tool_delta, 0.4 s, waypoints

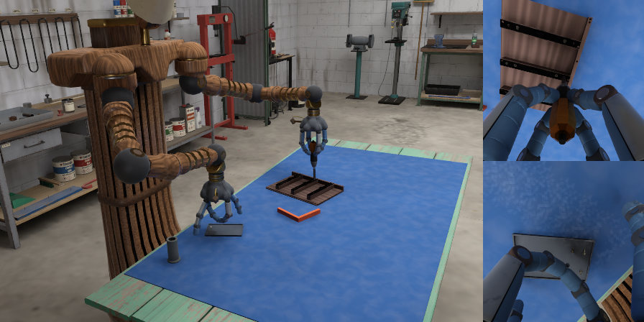R -116 816 1597, 0 100 0, -71 0 70, 0, tips 0 -8 163, 118 0 176, 0 8 161, -119 0 175. L 330 691 2068, 1 100 -4, -26 5 97, 24, tips 0 21 179, 22 0 178, 0 -23 179, -21 0 178. Base. Camera 866, -1 33 94, 100 3 0

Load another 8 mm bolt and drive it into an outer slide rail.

R500500500500500500501t500503498i500500500m500496497r500500500 L500501503499501500485t504472482i468499480m499536476r528501483 B500500500
